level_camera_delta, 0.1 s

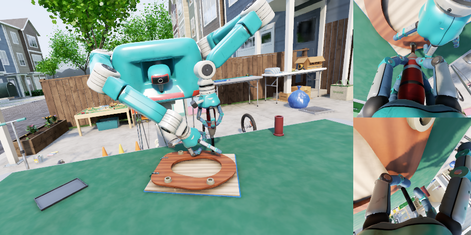R 72 332 731, 54 72 44, 56 -70 45, 13, tips 0 -13 111, 96 0 109, 0 13 111, -96 0 109. L 114 228 713, 6 100 3, -100 6 -1, 24, tips 0 19 121, 18 0 122, 0 -19 122, -20 0 122. Base. Camera 382, -3 25 97, 99 12 0

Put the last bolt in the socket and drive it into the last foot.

R500500500500500500501t500500500i500500500m500500500r500500500 L500497500500500500485t500474484i464501470m500536470r536500471 B500500500
